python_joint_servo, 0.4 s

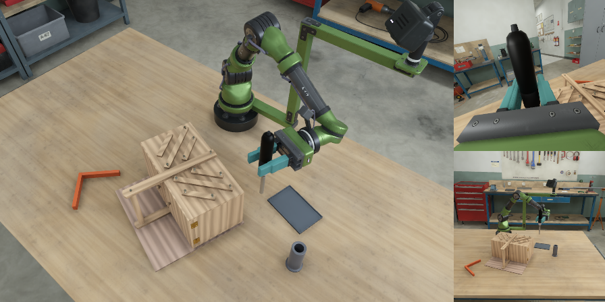R joints -55 30 20 94 -138 122 -99, 358 340 1086, 93 -37 0, -37 -93 -1, 34. Camera 813 622 1745, -50 -41 -76, -63 77 0
arm.servo_j([-0.956, 0.532, 0.348, 1.643, -2.414, 2.132, -1.729])
arm.gripper.move(0.034)

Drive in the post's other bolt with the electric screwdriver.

arm.servo_j([-0.921, 0.342, 0.282, 1.839, -2.328, 2.211, -1.743])
arm.gripper.move(0.000)
